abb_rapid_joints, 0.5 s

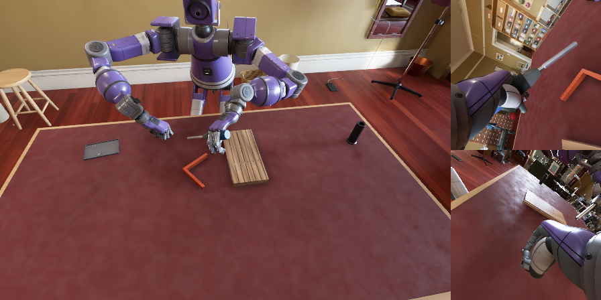R joints 126 53 -113 101 123 -48 -64, 475 -142 42, 0 -1 -100, -6 100 -1, 0, tips 18 41 106, 19 54 107, 7 45 62, -10 43 55. L joints 100 51 -64 111 41 -53 11, 633 143 174, 53 14 -83, -64 72 -29, 0, tips 18 -68 114, 21 -74 125, 5 -41 120, -13 -61 121. Torso joints 330. Base. Camera 1206 211 789, -68 -6 -73, -11 99 2
T_ROB_R: MoveAbsJ [126.5,52.9,-112.6,101.0,123.2,-48.3,-64.2], vmax, fine, tool0;
T_ROB_R: g_MoveTo 0.0;
T_ROB_R: Set_thumb [18.0,41.0,105.5];
T_ROB_R: Set_index [18.9,53.6,107.2];
T_ROB_R: Set_middle [6.7,45.0,62.5];
T_ROB_R: Set_ring [-9.9,43.0,55.5];
T_ROB_L: MoveAbsJ [99.5,50.9,-64.0,110.9,41.3,-52.7,10.7], vmax, fine, tool0;
T_ROB_L: g_MoveTo 0.0;
T_ROB_L: Set_thumb [18.3,-67.9,114.4];
T_ROB_L: Set_index [21.0,-73.7,124.8];
T_ROB_L: Set_middle [4.8,-41.3,120.3];
T_ROB_L: Set_ring [-12.6,-61.3,121.3];
Set_torso [330.4];
Set_base [0.0,0.0,0.0];

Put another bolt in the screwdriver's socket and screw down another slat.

T_ROB_R: MoveAbsJ [133.0,55.8,-121.3,109.1,109.0,-33.1,-33.9], vmax, fine, tool0;
T_ROB_R: Set_thumb [18.8,45.9,102.8];
T_ROB_R: Set_index [19.6,48.6,104.2];
T_ROB_R: Set_middle [6.7,45.1,62.4];
T_ROB_R: Set_ring [-9.9,43.0,55.4];
T_ROB_L: MoveAbsJ [99.2,50.9,-64.1,110.8,41.3,-52.4,10.8], vmax, fine, tool0;
T_ROB_L: Set_thumb [20.8,-89.1,98.0];
T_ROB_L: Set_index [20.6,-62.9,123.0];
T_ROB_L: Set_middle [5.4,-35.4,117.0];
Set_torso [333.8];
